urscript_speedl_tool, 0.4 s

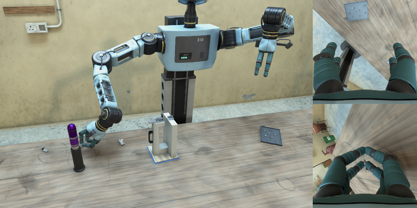R -327 664 900, -64 75 18, 66 66 -36, 0, tips 19 -4 129, 19 5 130, -19 7 130, -19 -8 130. L 471 347 1006, 0 100 0, -46 0 -89, 112, tips 19 66 131, 19 -66 131, -19 -66 131, -19 66 131. Base. Camera 709, 0 46 89, 100 0 0

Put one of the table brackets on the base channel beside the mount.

speedl(in_tool([0.002, -0.010, -0.001, 0.48, 0.08, -1.12]), a=5) # right
rq_move(254) # right
set_thumb([0.000, 0.000, 0.000]) # right
set_index([0.000, 0.000, 0.000]) # right
set_middle([0.000, 0.000, 0.000]) # right
set_ring([0.000, 0.000, 0.000]) # right
speedl(in_tool([0.000, 0.000, 0.000, 0.00, 0.00, 0.00]), a=5) # left
rq_move(0) # left
set_thumb([0.000, 0.000, 0.000]) # left
set_index([0.000, 0.000, 0.000]) # left
set_middle([0.000, 0.000, 0.000]) # left
set_ring([0.000, 0.000, 0.000]) # left
set_base([0.000, 0.000, 0.000])
